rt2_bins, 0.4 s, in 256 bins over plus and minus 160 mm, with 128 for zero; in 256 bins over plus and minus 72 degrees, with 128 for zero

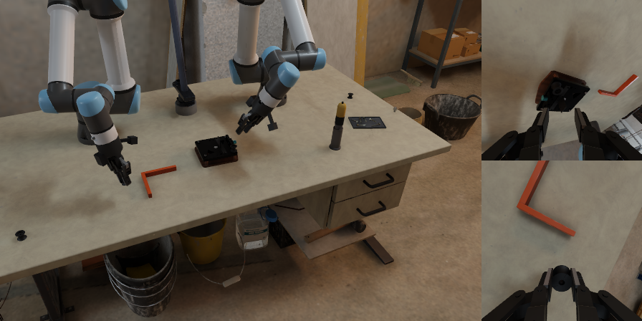R 531 -381 863, 13 18 -98, 89 41 19, 26. L 473 85 910, -31 -43 -85, 42 -86 28, 39. Camera 1672 -469 1715, -74 33 -59, 40 91 1

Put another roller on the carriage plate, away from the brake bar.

0 123 196 152 142 118 128 254 144 148 153 113 176 149 129
